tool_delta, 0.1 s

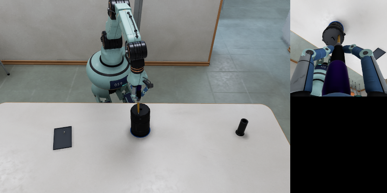R -26 815 929, 1 100 4, -98 1 -19, 21, tips 0 -20 146, 17 9 145, -15 8 145. Base. Camera 1109, 1 66 75, 100 -1 0

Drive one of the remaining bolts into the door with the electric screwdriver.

R500500504500500500501t503531481i464475466m530481475 B500500500
